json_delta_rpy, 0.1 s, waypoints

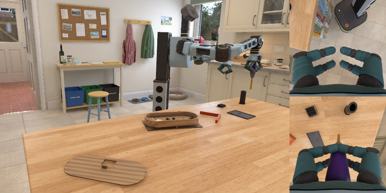R 551 -153 1016, 2 -2 -100, 76 65 0, 0, tips 19 -5 106, 19 6 105, -19 14 107, -19 -13 108. L 403 291 933, -17 -30 -94, -86 50 0, 8, tips 19 12 109, 19 -12 109, -19 -12 109, -19 12 109. Base. Camera 211 -1849 1228, -24 94 -25, 97 25 2

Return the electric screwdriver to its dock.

{"right": {"position": {"x": -0.6, "y": 4.9, "z": 0.4}, "rotation": {"roll": 0.9, "pitch": 0.0, "yaw": -0.1}, "grip": 0.01, "thumb": {"thumb_x": -0.1, "thumb_y": 6.7, "thumb_z": -5.1}, "index": {"index_x": 0.0, "index_y": -9.0, "index_z": -7.5}, "middle": {"middle_x": 0.0, "middle_y": -14.0, "middle_z": -10.5}, "ring": {"ring_x": 0.0, "ring_y": 14.1, "ring_z": -11.8}}, "left": {"position": {"x": 0.0, "y": 0.6, "z": -0.1}, "rotation": {"roll": 0.1, "pitch": -0.1, "yaw": 0.3}, "thumb": {"thumb_x": 0.0, "thumb_y": 0.0, "thumb_z": 0.1}, "index": {"index_x": 0.0, "index_y": -0.5, "index_z": -0.4}, "middle": {"middle_x": 0.0, "middle_y": 0.1, "middle_z": 0.1}, "ring": {"ring_x": 0.0, "ring_y": -0.1, "ring_z": 0.1}}}
